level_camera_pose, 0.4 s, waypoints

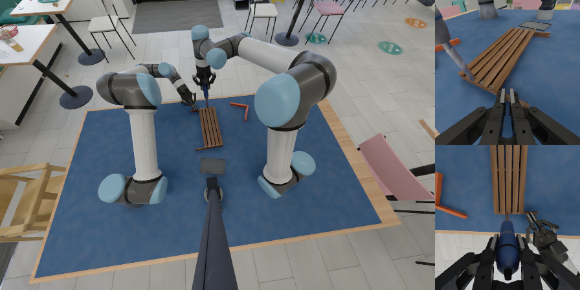R -73 627 686, 0 100 0, -98 0 -18, 30. L -167 801 685, 55 52 -65, -79 8 -60, 5. Camera 842, 0 90 43, 100 0 0
R482657422500600500402500482030 L458700421555552435421508440005

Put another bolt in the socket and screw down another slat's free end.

R482657422500600500402500482000 L458702421555553435421509440008
